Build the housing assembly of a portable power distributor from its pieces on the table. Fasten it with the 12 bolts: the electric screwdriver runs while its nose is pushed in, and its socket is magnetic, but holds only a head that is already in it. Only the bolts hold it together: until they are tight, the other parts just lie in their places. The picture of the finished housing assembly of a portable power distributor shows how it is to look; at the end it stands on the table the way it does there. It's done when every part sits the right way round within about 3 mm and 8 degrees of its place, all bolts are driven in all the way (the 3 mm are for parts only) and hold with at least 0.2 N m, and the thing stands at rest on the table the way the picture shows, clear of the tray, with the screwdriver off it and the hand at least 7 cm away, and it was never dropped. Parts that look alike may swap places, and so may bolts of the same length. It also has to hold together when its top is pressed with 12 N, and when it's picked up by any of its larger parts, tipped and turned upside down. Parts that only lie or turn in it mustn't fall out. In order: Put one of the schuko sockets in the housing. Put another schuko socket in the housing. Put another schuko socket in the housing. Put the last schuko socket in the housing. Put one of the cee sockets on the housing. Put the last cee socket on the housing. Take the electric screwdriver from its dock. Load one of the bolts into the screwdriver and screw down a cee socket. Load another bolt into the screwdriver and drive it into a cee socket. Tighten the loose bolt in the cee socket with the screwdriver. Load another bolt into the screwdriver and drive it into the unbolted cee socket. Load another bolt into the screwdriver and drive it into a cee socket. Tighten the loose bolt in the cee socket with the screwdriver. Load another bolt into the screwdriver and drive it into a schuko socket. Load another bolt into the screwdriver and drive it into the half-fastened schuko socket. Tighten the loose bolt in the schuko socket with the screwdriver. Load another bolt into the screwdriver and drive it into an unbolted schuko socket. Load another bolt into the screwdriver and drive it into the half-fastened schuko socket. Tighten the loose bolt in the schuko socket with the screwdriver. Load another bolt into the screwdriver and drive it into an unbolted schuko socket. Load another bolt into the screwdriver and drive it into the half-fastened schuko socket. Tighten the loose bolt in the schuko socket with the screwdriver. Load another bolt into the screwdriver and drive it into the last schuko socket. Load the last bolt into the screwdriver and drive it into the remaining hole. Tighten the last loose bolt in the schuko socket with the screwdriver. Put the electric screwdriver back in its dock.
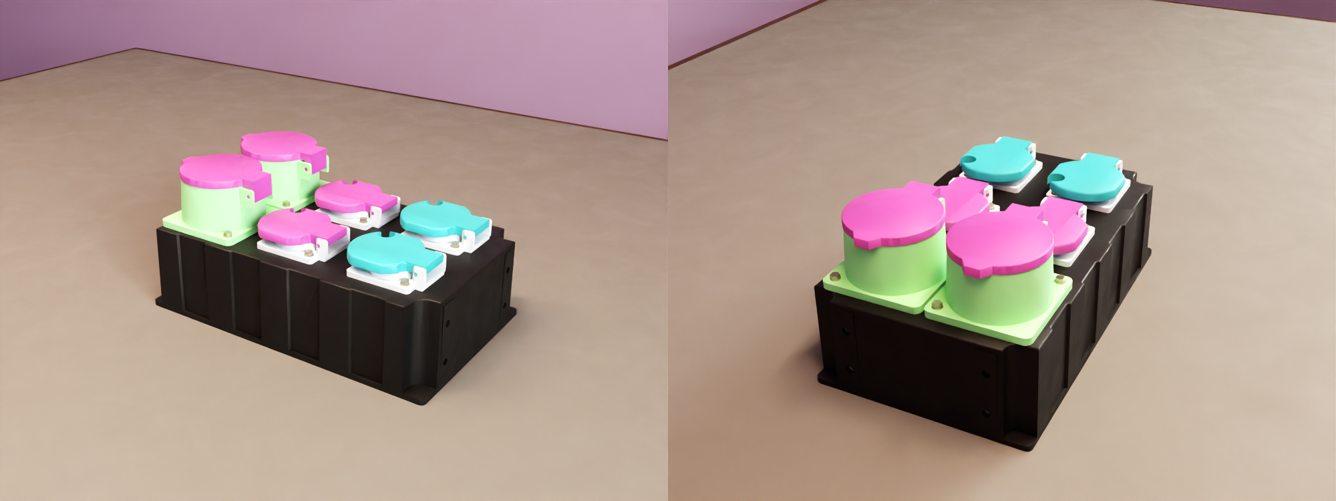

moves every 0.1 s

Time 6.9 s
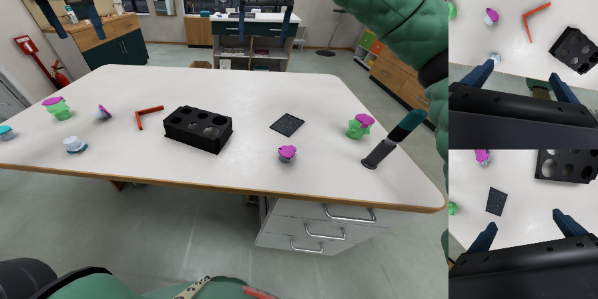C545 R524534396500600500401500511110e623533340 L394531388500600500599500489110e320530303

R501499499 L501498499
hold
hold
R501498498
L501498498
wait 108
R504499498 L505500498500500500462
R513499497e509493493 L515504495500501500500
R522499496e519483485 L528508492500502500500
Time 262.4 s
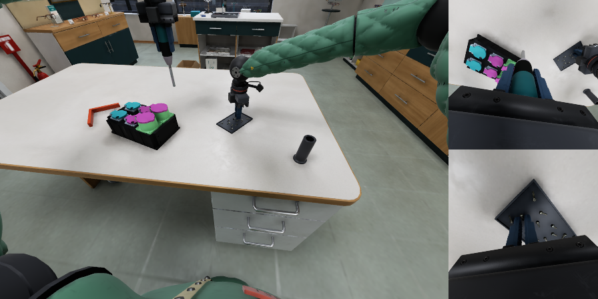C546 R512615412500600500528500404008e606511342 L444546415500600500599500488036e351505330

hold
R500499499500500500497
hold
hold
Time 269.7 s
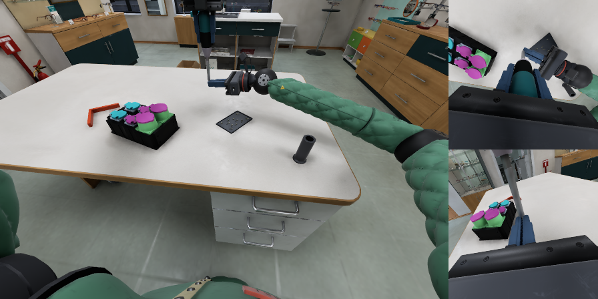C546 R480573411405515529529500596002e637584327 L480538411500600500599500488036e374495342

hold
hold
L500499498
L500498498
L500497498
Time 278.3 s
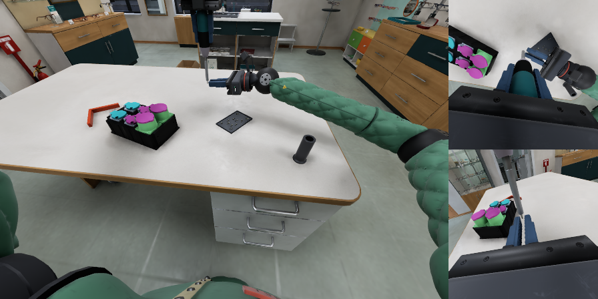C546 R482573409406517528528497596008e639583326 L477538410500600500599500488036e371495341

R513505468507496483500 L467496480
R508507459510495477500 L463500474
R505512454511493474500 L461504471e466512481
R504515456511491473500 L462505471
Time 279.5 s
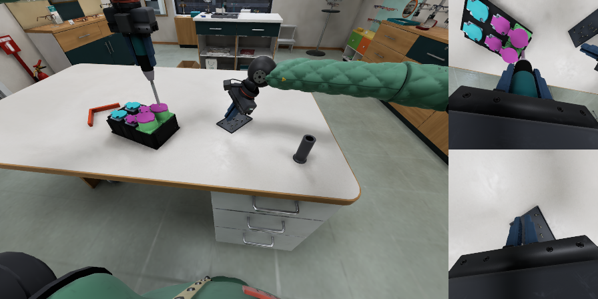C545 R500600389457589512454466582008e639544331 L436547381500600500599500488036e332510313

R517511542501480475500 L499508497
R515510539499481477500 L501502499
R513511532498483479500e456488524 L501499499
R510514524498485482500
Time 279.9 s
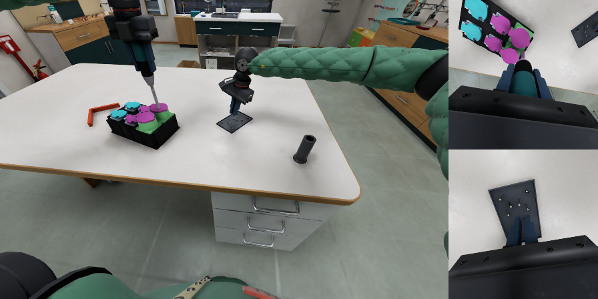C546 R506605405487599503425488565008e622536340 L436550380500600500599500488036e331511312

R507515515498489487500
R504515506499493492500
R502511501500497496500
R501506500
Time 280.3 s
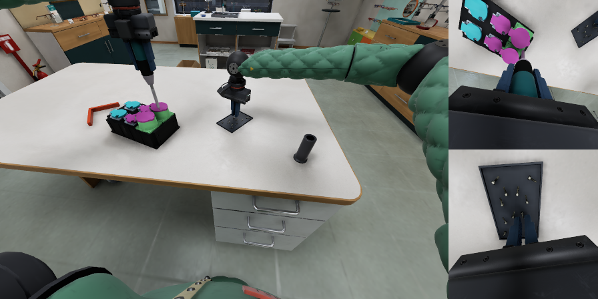C546 R508611409500600500417500556008e615536344 L436549380500600500599500488036e331511312

hold
R500499499
hold
hold
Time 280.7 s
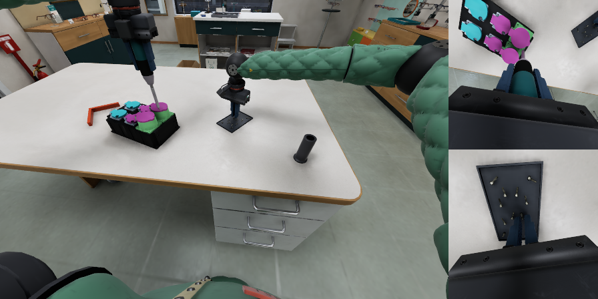C546 R508612410500600500417500556008e615536344 L436549380500600500599500488036e331511312

hold
hold
hold
hold
R501498499500499500500
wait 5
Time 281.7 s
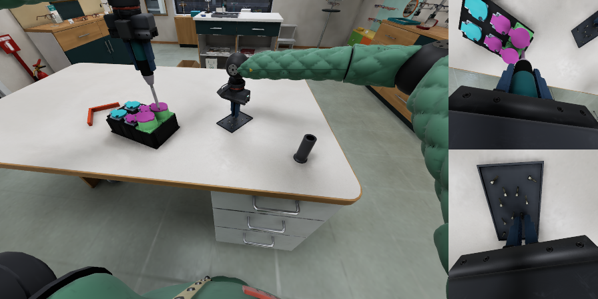C546 R508612410500600500416500555008e615536344 L436549380500600500599500488036e331511312

hold
hold
hold
hold
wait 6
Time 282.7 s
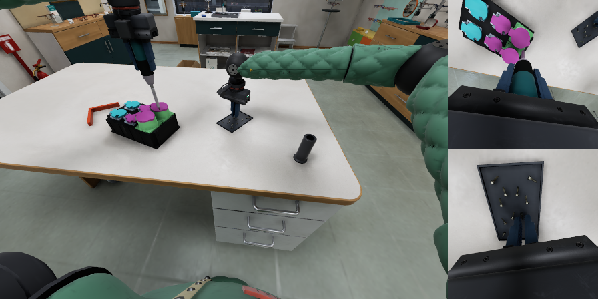C546 R508612410500600500416500555008e615536344 L436549380500600500599500488036e331511312

hold
hold
hold
hold
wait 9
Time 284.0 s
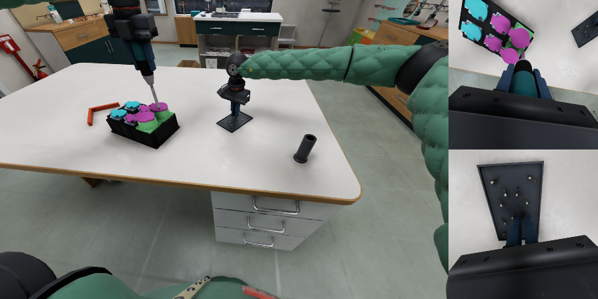C546 R508612410500600500416500555008e615536344 L436549380500600500599500488036e331511312

hold
hold
hold
hold
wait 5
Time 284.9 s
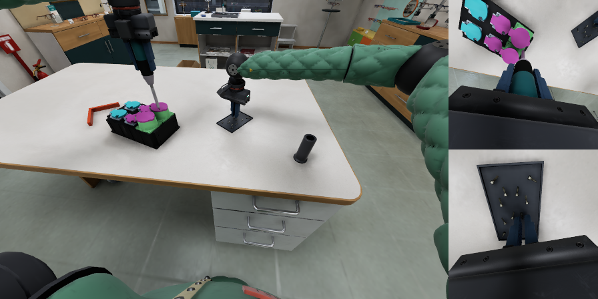C546 R508612410500600500416500555008e615536344 L436549380500600500599500488036e331511312

hold
hold
hold
hold
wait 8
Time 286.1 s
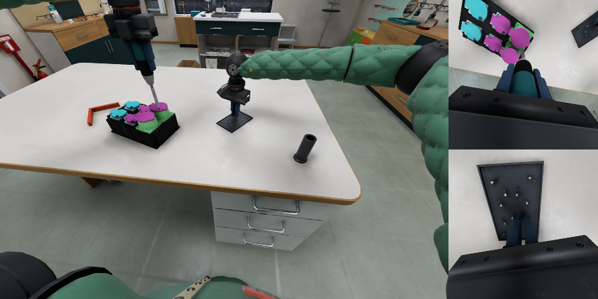C546 R508612410500600500416500555008e615536344 L436549380500600500599500488036e331511312

hold
hold
hold
hold
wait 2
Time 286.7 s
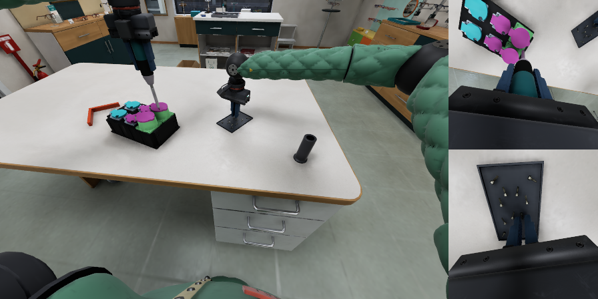C546 R508612410500600500416500555008e615536344 L436549380500600500599500488036e331511312

hold
hold
hold
hold
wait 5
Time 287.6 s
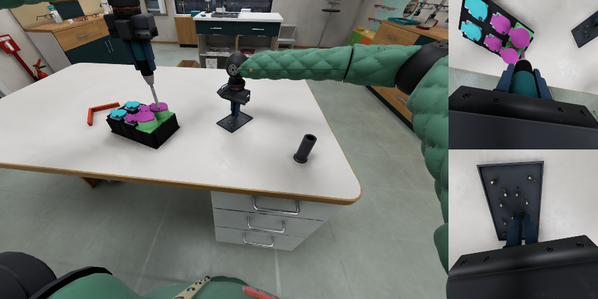C546 R508612410500600500416500555008e615536344 L436549380500600500599500488036e331511312

hold
hold
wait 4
R501500499 L500504498
R502502500 L500513497
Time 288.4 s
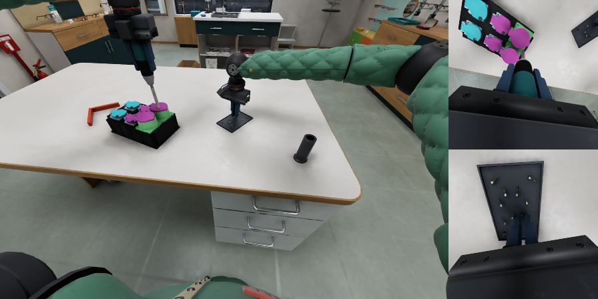C546 R508612410500600500416500555008e615536344 L436549380500600500599500488036e331511312

R502503500 L500518498
R501503500 L501517498
R501503499 L501513498
R501502498 L501509498
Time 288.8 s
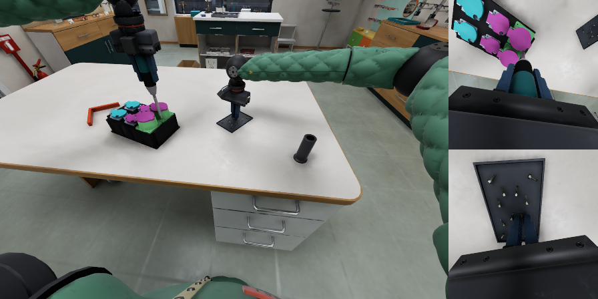C546 R508614410500600500416501555008e615537344 L436558380500600500599500488036e330515312

L501505499
L501502499
L501501499
L501500499
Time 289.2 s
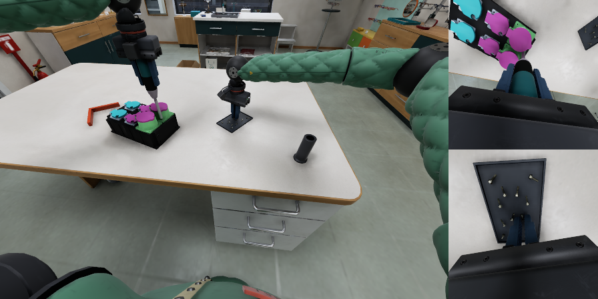C546 R508614410500600500416500555008e615537344 L436561380500600500599500488036e330516312

hold
hold
hold
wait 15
L502499499
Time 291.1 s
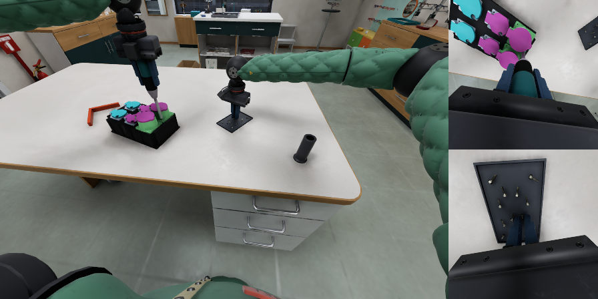C545 R508614410500600500416500555008e615537345 L436561380500600500599500488036e330516312

L504499499
L503498500e504497504
L500498501
L498496500
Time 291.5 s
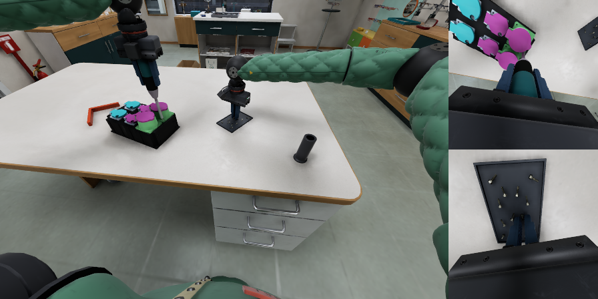C546 R508614410500600500416500555008e615537344 L436561380500600499599500488036e330515312

L498497498
L499497496
L501497495
L503497497
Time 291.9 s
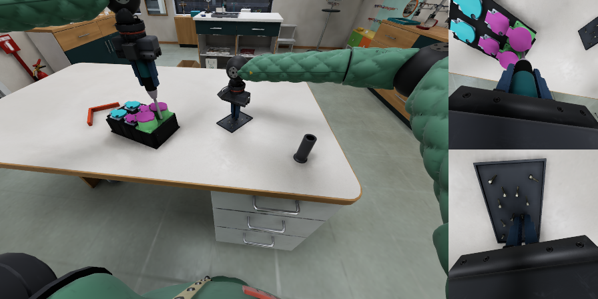C546 R508614410500600500416500555008e615537344 L435561379500600500599500488036e329515311

L504498499
L504498500
L502497501
L500497500
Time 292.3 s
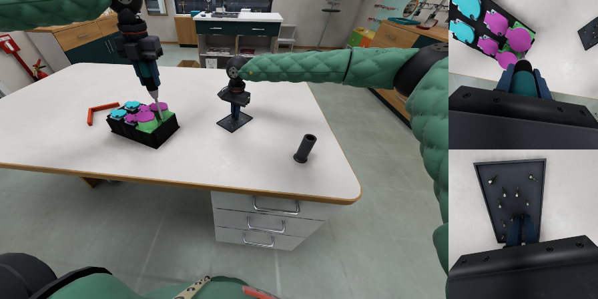C546 R508614410500600500416500555008e615537344 L436561380500600500599500488036e330515312

hold
L500498498
hold
hold
